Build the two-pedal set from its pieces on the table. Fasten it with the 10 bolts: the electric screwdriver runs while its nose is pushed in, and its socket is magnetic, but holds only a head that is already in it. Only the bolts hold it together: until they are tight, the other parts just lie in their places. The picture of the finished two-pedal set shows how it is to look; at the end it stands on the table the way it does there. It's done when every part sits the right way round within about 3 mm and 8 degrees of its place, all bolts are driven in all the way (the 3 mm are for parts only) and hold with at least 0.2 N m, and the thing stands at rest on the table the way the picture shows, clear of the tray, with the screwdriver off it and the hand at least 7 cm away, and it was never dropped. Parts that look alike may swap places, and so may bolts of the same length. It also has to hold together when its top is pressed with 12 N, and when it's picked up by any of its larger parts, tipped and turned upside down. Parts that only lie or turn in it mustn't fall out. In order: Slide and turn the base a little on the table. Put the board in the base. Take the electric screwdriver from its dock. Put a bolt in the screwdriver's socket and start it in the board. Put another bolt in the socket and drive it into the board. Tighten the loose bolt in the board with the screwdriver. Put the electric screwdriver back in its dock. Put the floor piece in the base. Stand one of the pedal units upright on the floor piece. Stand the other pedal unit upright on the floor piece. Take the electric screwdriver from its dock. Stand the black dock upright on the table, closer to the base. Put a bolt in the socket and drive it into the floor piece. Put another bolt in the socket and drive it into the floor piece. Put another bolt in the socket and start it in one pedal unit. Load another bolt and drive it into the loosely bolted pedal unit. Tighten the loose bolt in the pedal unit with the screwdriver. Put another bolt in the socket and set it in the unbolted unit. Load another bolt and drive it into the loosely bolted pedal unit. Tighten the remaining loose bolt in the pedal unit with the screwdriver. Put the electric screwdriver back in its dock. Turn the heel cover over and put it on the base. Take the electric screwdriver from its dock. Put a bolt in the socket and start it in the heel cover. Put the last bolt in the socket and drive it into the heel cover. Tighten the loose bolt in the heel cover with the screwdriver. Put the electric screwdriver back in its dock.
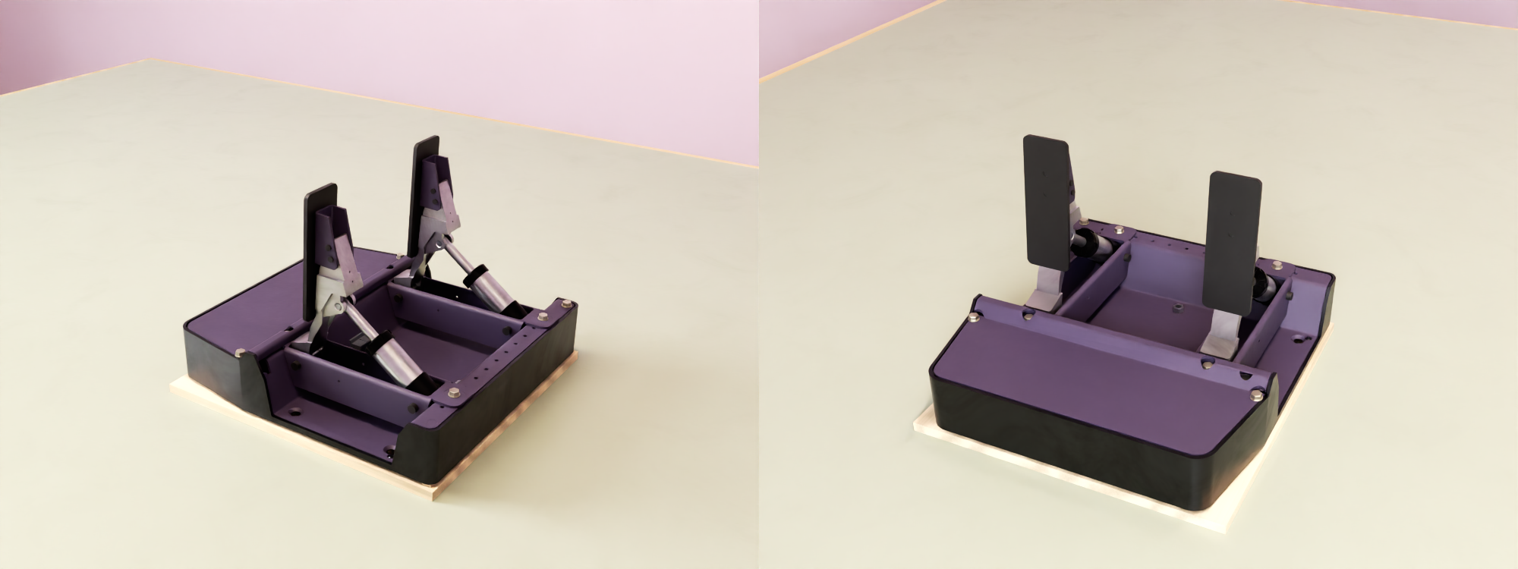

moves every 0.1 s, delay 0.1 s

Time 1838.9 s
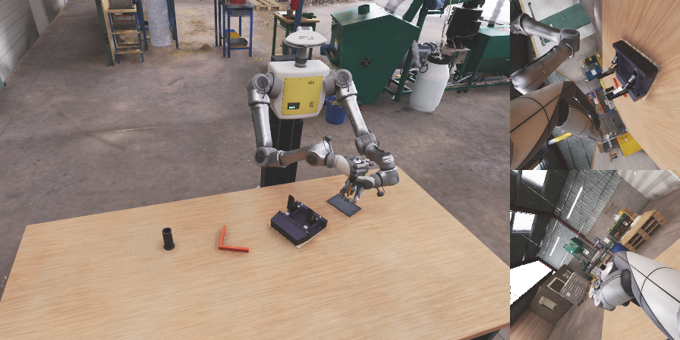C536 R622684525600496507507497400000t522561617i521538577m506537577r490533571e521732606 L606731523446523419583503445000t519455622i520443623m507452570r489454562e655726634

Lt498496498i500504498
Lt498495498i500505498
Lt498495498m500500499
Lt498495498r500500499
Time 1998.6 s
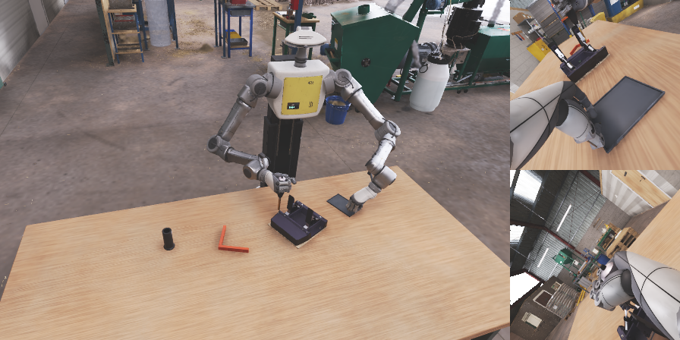C536 R552723542600496493493497400000t522561617i521538577m506537576r490533570e457742643 L632778560496600508590500543004t517464622i519434624m507453580r489456572e685714646

hold
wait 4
L500501501500501500500
L500503502
L500504502499500499500
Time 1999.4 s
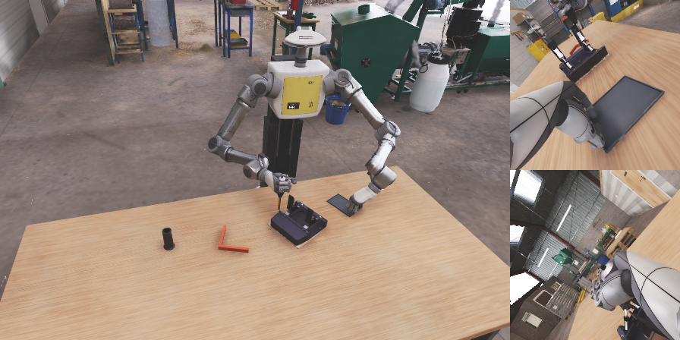C536 R552723542600496493493497400000t522561617i521538577m506537576r490533570e457742643 L632779560496600508591500542004t517464622i519434624m507453580r489456572e684714646

L500504502499500499500
hold
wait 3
Li499499500
hold
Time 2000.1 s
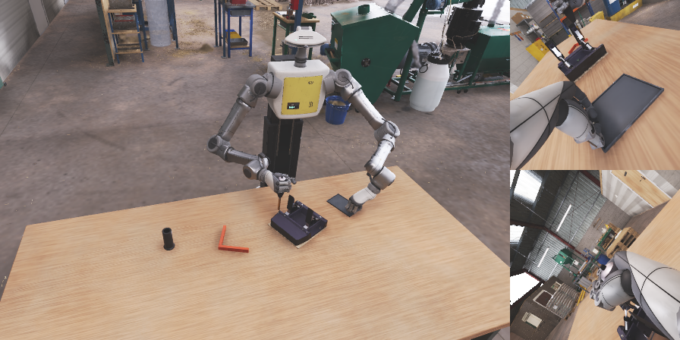C536 R552723542600496493493497400000t522561617i521538577m506537576r490533570e457742643 L632780560497600507591499542004t517464622i518434623m507453580r489456572e684715646

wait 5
Lt500498501i500502501
Lt500498499i500502499m500500499r500500499
L501499501t500494498i501505498m500500497r500500497
Lt501492498i502508497m500500496
L500498501t500495499i501505499r500500497
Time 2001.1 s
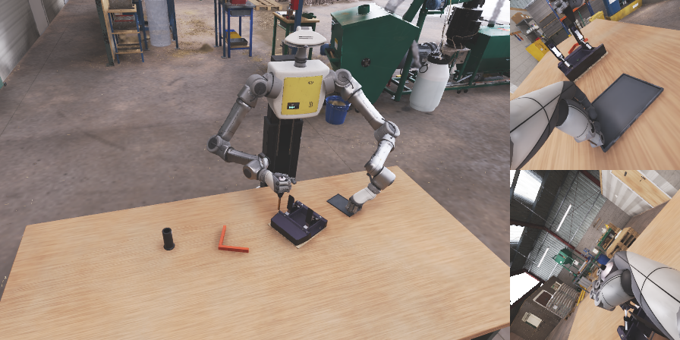C536 R552723542600496493493497400000t522561617i521538577m506537576r490533570e457742643 L632780560497600507591499542000t518460621i519438622m507453578r489456570e684715646

Lt500496499i500504499m500500497r500500497
Lt500496499i500504499m500500497r500500497
Lt500496499m500500497r500500497
L500500501t500498500i500502500m500500497r500499497
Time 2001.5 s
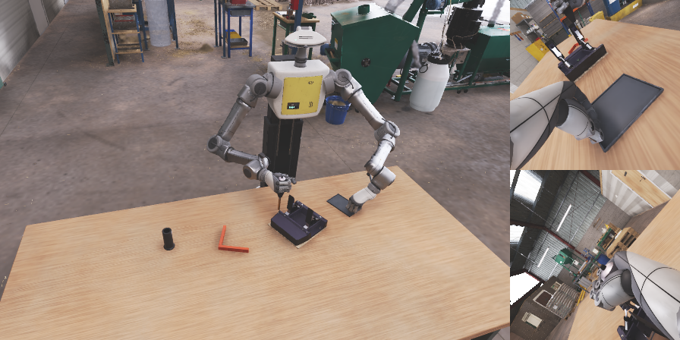C536 R552723542600496493493497400000t522561617i521538577m506537576r490533570e457742643 L632780560497600507591499542000t519456621i520442621m507453574r489456566e684715646

Lt500496499i501503499m500500497r500499497
Lt500495499i501504499m500500497r500499497
L500499501t500495498m500499497r500499497
Lt500495498i500505498
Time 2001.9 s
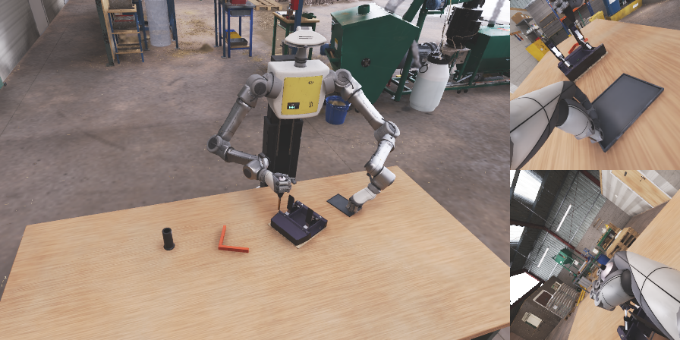C536 R552723542600496493493497400000t522561617i521538577m506537576r490533570e457742643 L632780560497600507591499542000t519455621i520443622m507453570r489455562e684715646

Lt500495498m500499498r500499499
Lt500494498r500499499
Lt500494498i501505498
Lt500494498
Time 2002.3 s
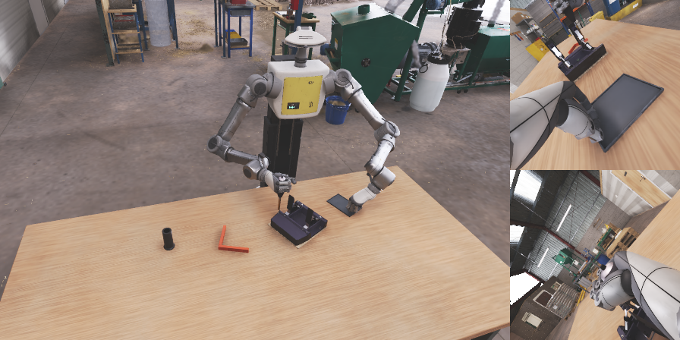C536 R552723542600496493493497400000t522561617i521538577m506537576r490533570e457742643 L632780560497600507591499542000t519455621i520443622m507452568r489454560e684715646

Lt500494498e490515502
Lt500494498i501506498
L500499502t500494498
L501494501t500494498i501505498
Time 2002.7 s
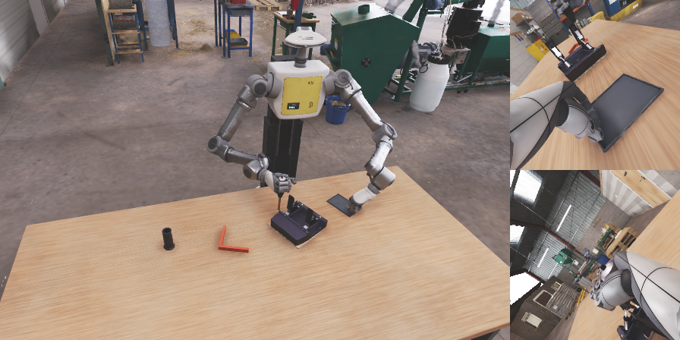C536 R552723542600496493493497400000t522561617i521538577m506537576r490533570e457742643 L632780560497600507591500542000t519455622i520444623m507452567r489454560e682719648

L500492502
L500490501t500495498
L500490501t500495498i500504498
L500493501t500495498
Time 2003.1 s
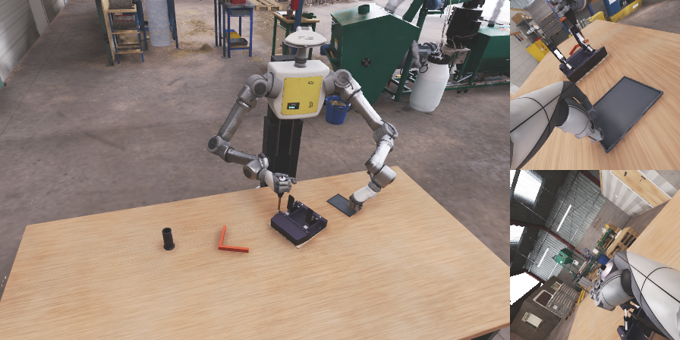C536 R552723542600496493493497400000t522561617i521538577m506537576r490533570e457742643 L632777560497600507591499542000t519455622i520443623m507452567r489454560e683718648

Lt500495498
Lt500496498
Lt500496498m500500501
Lt500496498r500500501
Lt500496498
Lt500496498
Lt500496498
Lt500495498i501503498
Lt500495498
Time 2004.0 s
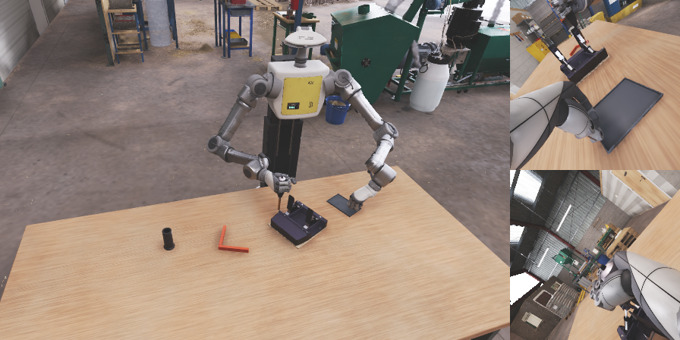C536 R552723542600496493493497400000t522561617i521538577m506537576r490533570e457742643 L632776560497600507591499542000t519455622i520444623m507452568r489453561e683717647

Lt500496498
L500497501t500496498
L499494501499500500500t500496498
L497489500497500498500t500496498
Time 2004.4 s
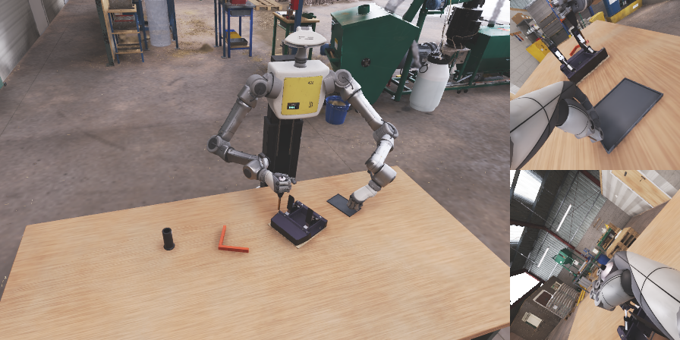C536 R552723542600496493493497400000t522561617i521538577m506537576r490533570e457742643 L632775560497600507591499542000t519455622i520443623m507452568r489453561e684717648

L494485498494499497500t500496498
R501495502 L490482496490499495500t500496498
R503490502 L488481496487499494500t500496498
R506480501 L486480495485499493500t500496498
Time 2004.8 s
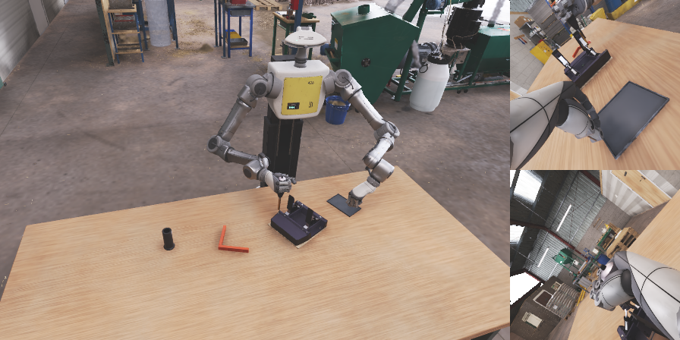C536 R552723542600496493493497400000t522561617i521538577m506537576r490533570e457742643 L630770558501600499590499543000t519455622i520443623m507452568r489453561e685717649

R510469501500499501500 L486480495483498492500t500496498
R514460500500498501500 L485481494483498492500t500496498
R516453500 L485482493483499492500t500496498
R517450500500498501500m501509484 L484482493483499492500t500496498
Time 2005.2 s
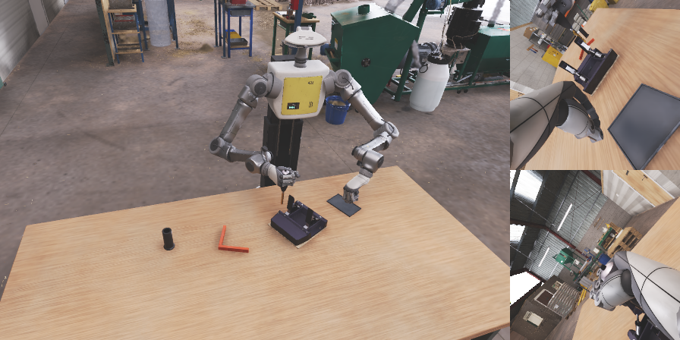C536 R556712541600497494494497400000t522561617i521538577m506537576r490533570e461743639 L624762555512596476589500545000t519455622i520443623m507452568r489453561e685719652

R518448501 L484482494483499492500t500496498
R517448502499498500500 L484483494483499492500t500496498
R516448502 L485483493484499491500t500496498
R518451501499498501500e515483467 L485482494484499491500t500496498
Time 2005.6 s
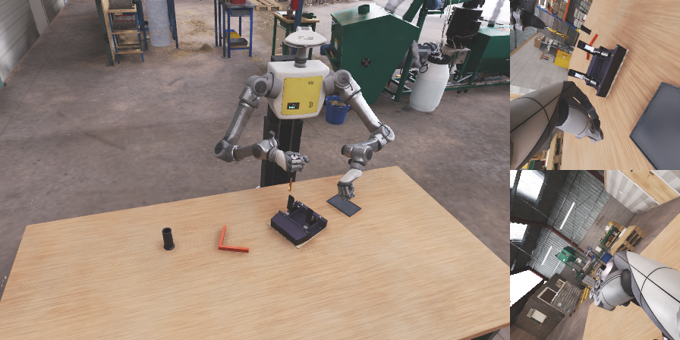C536 R563691541600496497496497400000t522561617i521538577m506537576r490533570e468741628 L618754551522586454589502546000t519455622i520443623m507452568r489453561e681725653

R521455500500498501500m500509485 L485482494483499491500t500496498
R527463500500497501500 L485481494483499491500t500496498
R535473500499496501500 L486481493483499491500t500496498
R543483500499496500500 L486482492484499491500t500496498
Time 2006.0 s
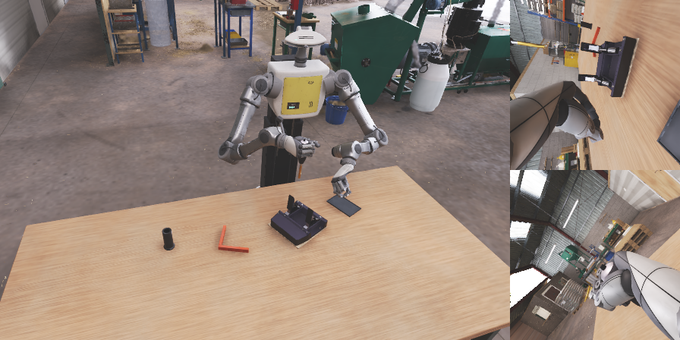C536 R572673540600496500500497400000t522561617i521538577m506537576r490533570e476734615 L612746547532570436588503547000t519455622i520443623m507452568r489453561e674731653

R548492501500496500500 L486484492484499490500t500496499
R552497502500495501500e538494483 L486484493483499490500t500496499
R553499501500495501500 L486483493483499490500
R553499500500495501500 L485484494485499491500t500496498
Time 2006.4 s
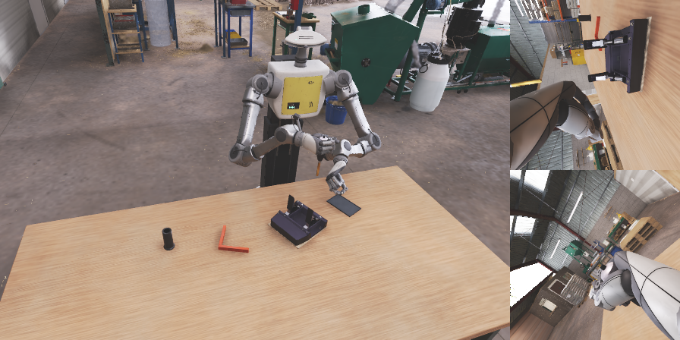C536 R594669539600496508508497400000t522561617i521538577m506537576r490533570e495731604 L605737543542545421588503548000t519455622i520443623m507452568r489453561e663738653

R553498500499495501500 L487486494487499492500t500496498
R549498500499495501500 L490489495490500494500t500496498
R544499500500496500500e530489490 L494492497493500496500t500496498
R533499501500497500500 L497495499496500498500t500496498
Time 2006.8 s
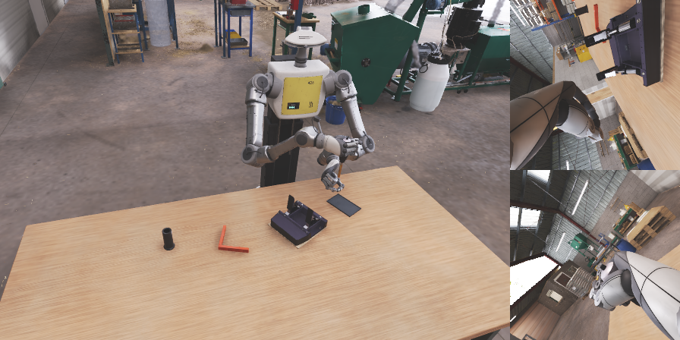C536 R614668538599496515515496401000t522561617i521538577m506537576r490533570e507727600 L601731540546528416587503549000t519455622i520443623m507452568r489453561e658740653

R521500502 L499497500498500499500t500496498
R510499502 Lt500496498
R503499501500500501500i501511484 Lt500496498
Lt500496498
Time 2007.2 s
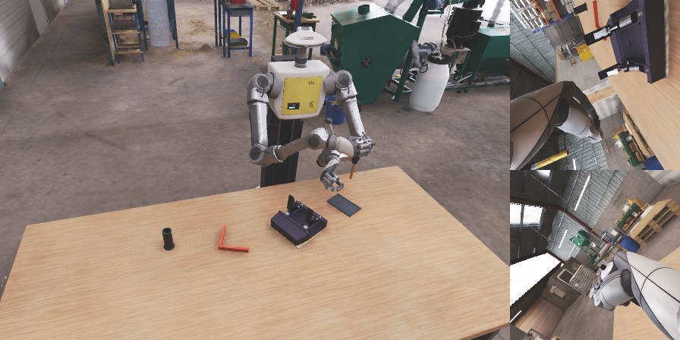C536 R624668538598496518518496402000t522561617i521538577m506537576r490533570e514725598 L600730540546524415587503548000t519455622i520443623m507452568r489453561e657741652

R499499501 Lt500496498
Lt500496498
Lt500496498
Lt500496498
Lt500496498
hold
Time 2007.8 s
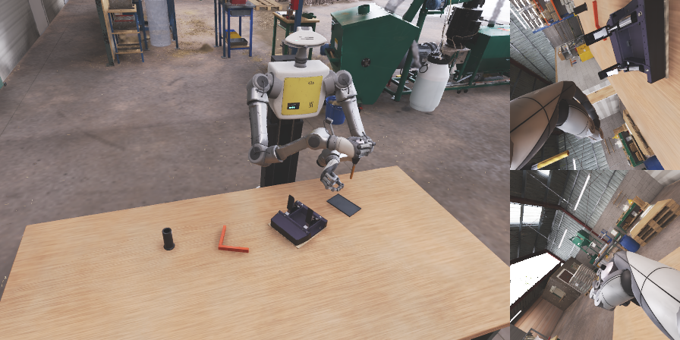C536 R624669538598496519518496402000t522561617i521538577m506537576r490533570e514725598 L600730540546524415587503548000t519455622i520443623m507452568r489453561e657741652

hold
hold
hold
hold
Ri502511484
hold
Rm500509486
hold
hold
hold
hold
hold
hold
hold
hold
hold
Ri501511483
hold
hold
hold
hold
hold
hold
hold
hold
Rr500511489
hold
hold
Rr499511489
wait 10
Li500504498
hold
hold
hold
hold
hold
hold
hold
Lt500496499
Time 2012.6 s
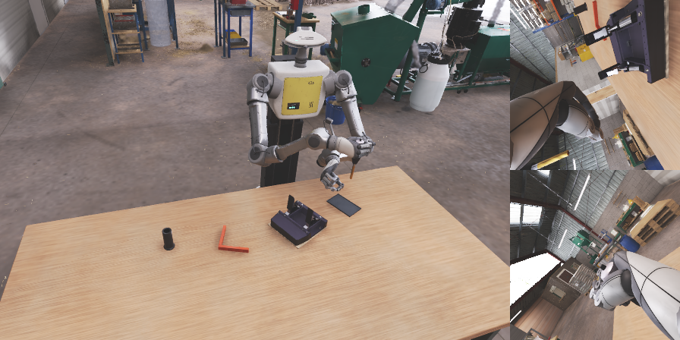C536 R624669538598496519518496402000t522561617i521538577m506537576r490533570e514725598 L600730540546524415587503548000t519455622i520443623m507452568r489453561e657741652

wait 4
Rr498511489
hold
hold
Rr499511489
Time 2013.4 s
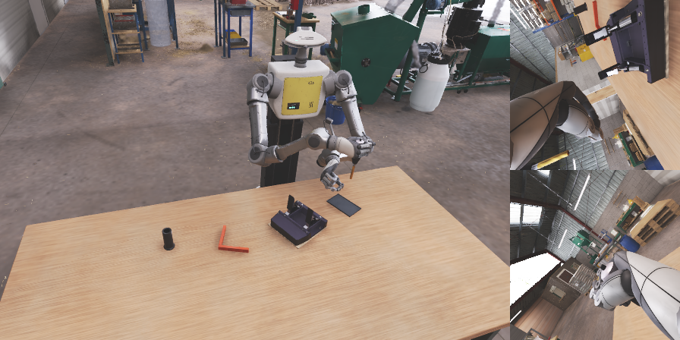C536 R624669538598496519518496402000t522561617i521538577m506537576r490533570e514725598 L600730540546524415587503548000t519455622i520443623m507452568r489453561e657741652

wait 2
R498500503500499501500 L500499501500502500500t500496498
R496503505500497501500 L500499501499503500500t500496498
R491509508499494501500 L500499502499506500500t500496498
R485515511499490501500 L501499502500510500500t500496498
R482520514500488501500r500511489 L502499502500512500500t500496498
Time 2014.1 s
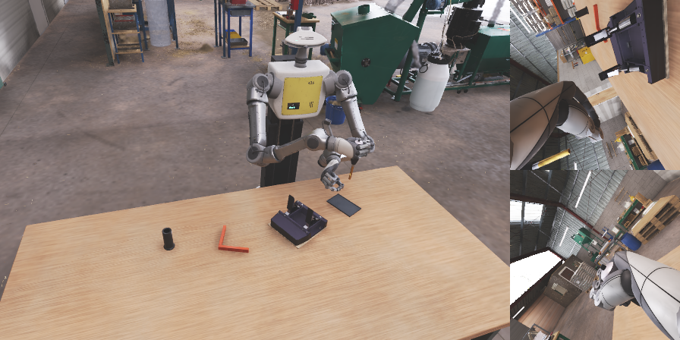C536 R622671540597496523523496403000t522561617i521538577m506537576r490533570e510725597 L600730540543524413590503544000t519455622i520443623m507452568r489453561e660740653

R482522515500488501500 L502499501500512500500t500496498
R486521513499490501500 L502499501500510500500t500496498
R490517509499493501500e470481492 L501499501500507500500t500496498
R494511506500496501500 Lt500496498
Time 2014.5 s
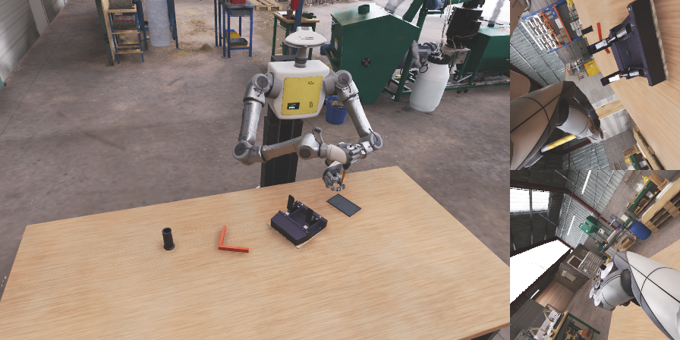C536 R615681546592496538538496408000t522561617i521538577m506537576r490533570e490719595 L600730540527524407596503529000t519455622i520443623m507452568r489453561e670734654

R497506504 Lt500496498
R500502503499499501500 Lt500496498
Lt500496498
R500498501 Lt500496498
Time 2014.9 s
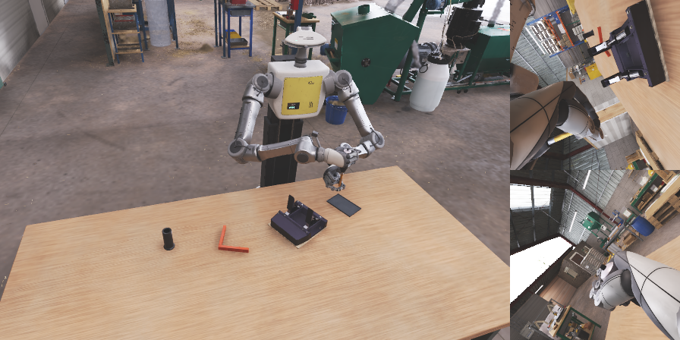C536 R614684547591496540540496409000t522561617i521538577m506537576r490533570e488718595 L600730540525524406596503527000t519455622i520443623m507452568r489453561e671734653

Rr499511490 Lt500496498
Lt500496498
Lt500496498
Lt500496498
Lt500496498
Lt500496498
Lt500496498
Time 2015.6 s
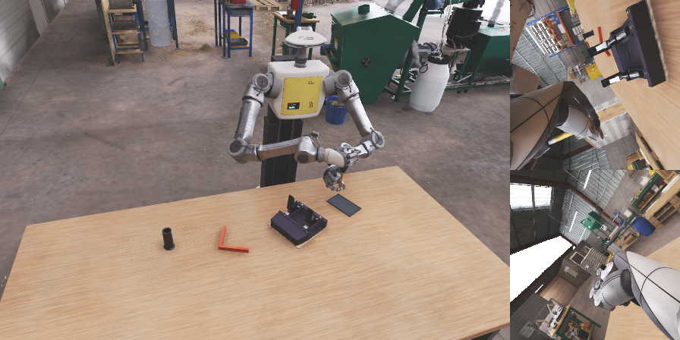C536 R614684547591496541541496409000t522561617i521538577m506537576r490533570e488717595 L600730539526524406596503527000t519455622i520444623m507452568r489453561e671734653

Lt500496498
Rm500509487 Lt500496498
Lt500496498
Lt500496498
Lt500496498
Lt500496498
Rm500509486r499511489 Lt500496499
Lt500496499
Lt500496498
Lt500496498
